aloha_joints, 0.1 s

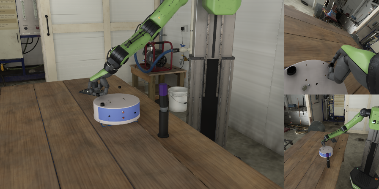R joints 18 40 51 -74 91, 405 -624 102, 0 -1 -100, -26 -97 1, 5, tips 17 32 107, 18 59 108, 7 44 66, -10 41 59. Torso joints 838. Base. Camera 1635 -383 508, -95 -3 -31, -3 100 -1
[0.316, 0.695, 0.882, -1.285, 1.583, 0.05, 0.017, 0.032, 0.107, 0.018, 0.059, 0.108, 0.007, 0.044, 0.066, -0.010, 0.041, 0.059, 0.838, 0.000, 0.000, 0.000]

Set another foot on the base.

[0.314, 0.690, 0.865, -1.228, 1.538, 0.01, 0.017, 0.034, 0.106, 0.019, 0.056, 0.107, 0.007, 0.044, 0.066, -0.010, 0.042, 0.059, 0.838, 0.000, 0.000, 0.000]
